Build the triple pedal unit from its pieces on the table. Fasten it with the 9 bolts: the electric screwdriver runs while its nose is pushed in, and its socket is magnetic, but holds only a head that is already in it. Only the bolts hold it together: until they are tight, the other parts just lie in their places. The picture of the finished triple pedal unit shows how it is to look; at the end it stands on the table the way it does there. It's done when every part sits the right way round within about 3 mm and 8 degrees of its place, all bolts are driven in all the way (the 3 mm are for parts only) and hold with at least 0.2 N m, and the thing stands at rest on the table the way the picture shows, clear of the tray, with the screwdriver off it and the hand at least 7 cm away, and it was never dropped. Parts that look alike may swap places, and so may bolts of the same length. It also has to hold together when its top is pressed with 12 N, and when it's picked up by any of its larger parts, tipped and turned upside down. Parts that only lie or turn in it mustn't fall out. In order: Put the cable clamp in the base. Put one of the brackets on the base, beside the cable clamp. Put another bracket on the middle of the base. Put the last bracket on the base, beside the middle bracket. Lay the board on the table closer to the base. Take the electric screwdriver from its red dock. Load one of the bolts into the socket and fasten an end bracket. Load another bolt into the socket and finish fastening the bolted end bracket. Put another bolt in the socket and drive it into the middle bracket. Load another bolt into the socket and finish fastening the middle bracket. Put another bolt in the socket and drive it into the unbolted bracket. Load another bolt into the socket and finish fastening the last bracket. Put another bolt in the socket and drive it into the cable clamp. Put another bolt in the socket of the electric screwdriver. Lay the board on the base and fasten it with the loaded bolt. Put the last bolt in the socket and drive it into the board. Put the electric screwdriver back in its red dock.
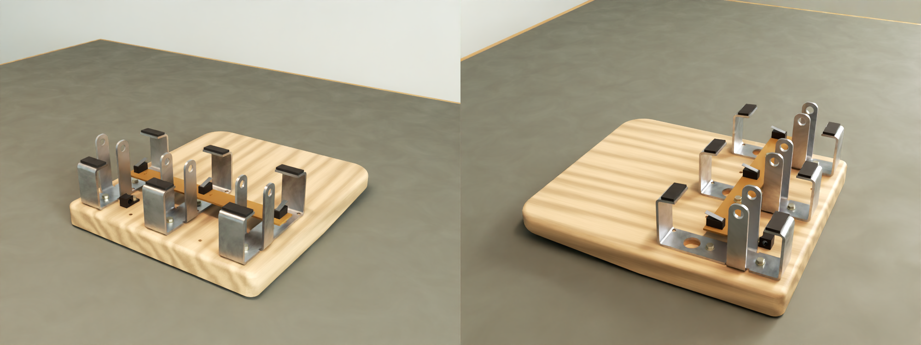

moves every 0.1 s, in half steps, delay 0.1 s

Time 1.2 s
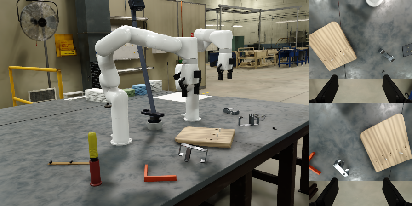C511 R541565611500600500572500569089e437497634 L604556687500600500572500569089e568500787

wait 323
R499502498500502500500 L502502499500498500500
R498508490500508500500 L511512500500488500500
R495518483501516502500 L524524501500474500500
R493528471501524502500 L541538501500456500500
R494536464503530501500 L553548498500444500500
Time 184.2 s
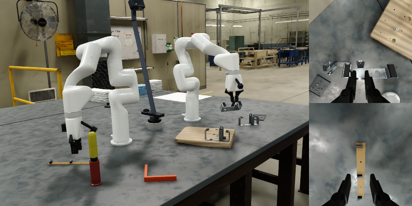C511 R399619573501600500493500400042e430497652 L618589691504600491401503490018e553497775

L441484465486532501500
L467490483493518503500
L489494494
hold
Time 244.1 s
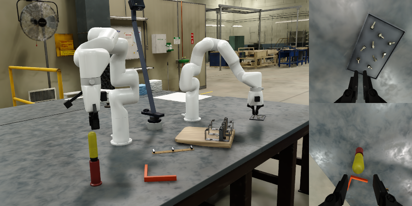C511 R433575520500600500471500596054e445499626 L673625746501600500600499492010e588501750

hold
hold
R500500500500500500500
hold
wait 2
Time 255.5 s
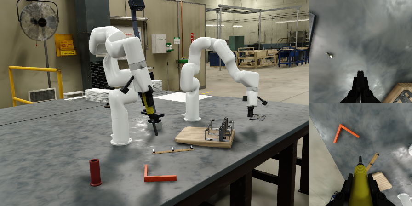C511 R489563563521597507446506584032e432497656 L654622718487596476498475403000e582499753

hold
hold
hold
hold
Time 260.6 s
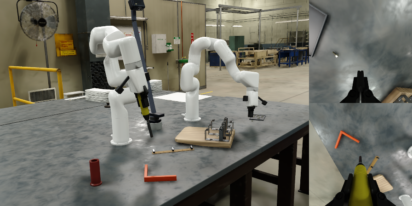C511 R482563558519598506449505586032e434497655 L656623720488597477508478403000e582499753

L506502510504534499500
L509502516503548497500
L513502516504558494500
L512504519505564496500
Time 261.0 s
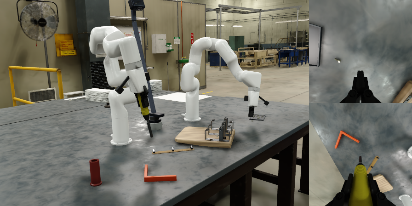C511 R482563558519598506449505586032e434497655 L657623723484597483481480404000e584500753

L512504519504570494500
L513504523504570494500
L514502520503570492500
L516500519501568491514
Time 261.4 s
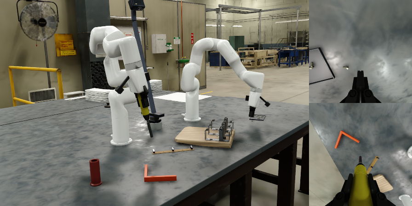C511 R482563558519598506449505586032e434497655 L660624727483598495436485425000e587501751

L514502520501570491508
L512504519501570493510
L511504517500568494500
L514502520497570493504
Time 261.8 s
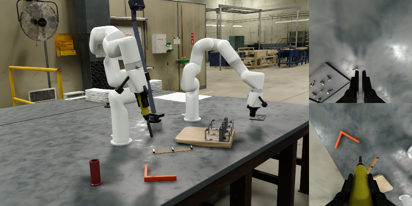C511 R482563558519598506449505586032e434497655 L663624731488599503406490467010e587501752

L516502517497568493500
L518502519495568493500
L516504517495568493500
L514504520493568494500
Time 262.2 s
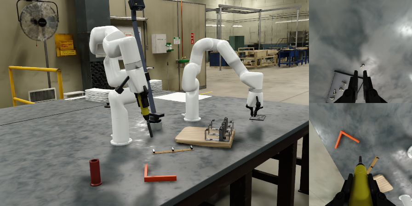C511 R482563558519598506449505586032e434497655 L666625734494600504401494510011e587501753

L512502514494566496500
L512500514494560496500
L509500512495548498500
L506500509497534499500
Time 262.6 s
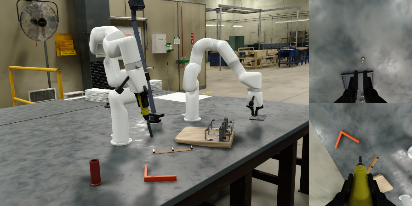C511 R482563558519598506449505586032e434497655 L669625738499600501419499559011e587500755

L504500505499520498500
hold
hold
hold
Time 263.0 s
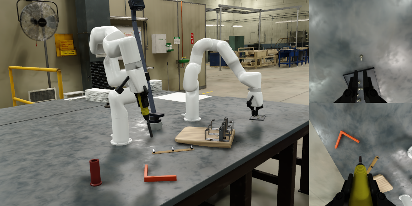C511 R482563558519598506449505586032e434497655 L669625739500600500427500568011e587500755

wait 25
L495506498
L490514496498498501505
L486524491499496503500
L485526489500494500500
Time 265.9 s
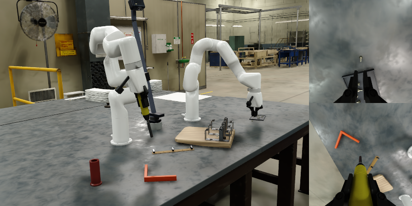C511 R482563558519598506449505586032e434497655 L668627739500600500427500568011e588500755

L487526488500496500496
L493522494
L497516497
L500510500
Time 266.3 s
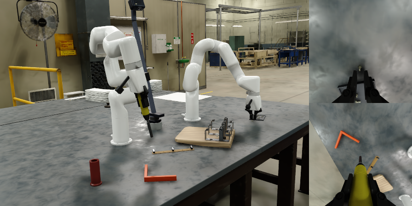C511 R482563558519598506449505586032e434497655 L666632737499600500424500566012e590502754

L500510500
L502508499
L502504499
hold
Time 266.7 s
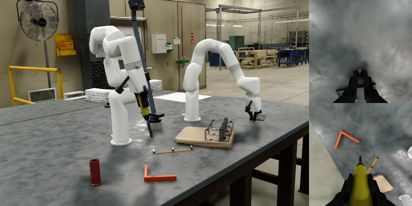C511 R482563558519598506449505586032e434497655 L666634737500600499425500566013e591502753

hold
L500504500500500500487
hold
hold
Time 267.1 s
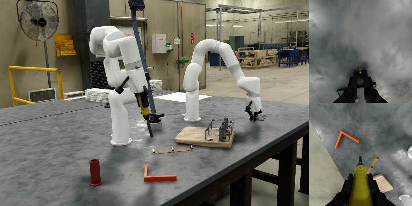C511 R482563558519598506449505586032e434497655 L666634737500600500425500566013e592502753

hold
hold
hold
hold
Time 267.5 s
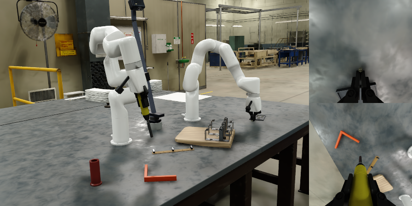C511 R482563558519598506449505586032e434497655 L666634737500600500424500565003e592502753

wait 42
L500502500
R509498507 L499494498
R525498518501496497500 L499482498
R546498533502492495500 L498472494498500501500
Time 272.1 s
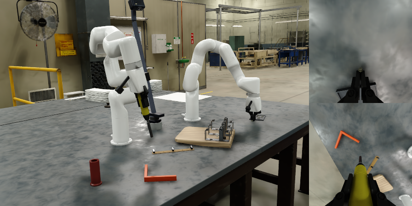C511 R483563558519598506450505586032e433497655 L666634737500600500425500566003e591502753

R558498543501490493500 L491470488497500503500
R571496553501488491500 L483470479495500504500
R578496561503488490500 L475470471492498507500
R582498566504486490500 L468474463490498508500
